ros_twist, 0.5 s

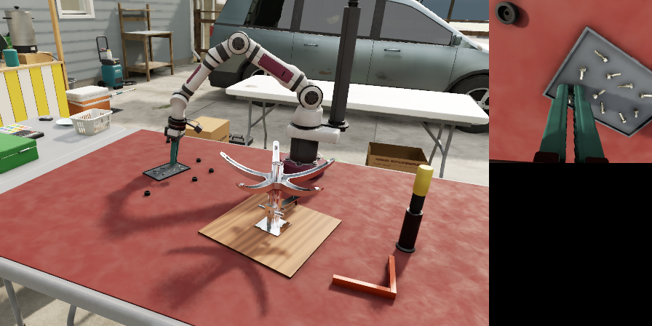R 166 -462 21, 2 -15 -99, 99 14 0, 6. Camera 1217 218 557, -86 -32 -40, -36 93 3

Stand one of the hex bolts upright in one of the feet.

twist: {linear: {x: -0.053, y: -0.056, z: 0.038}, angular: {x: 0.12, y: -0.25, z: -0.30}}
gripper: {position: 0.000}
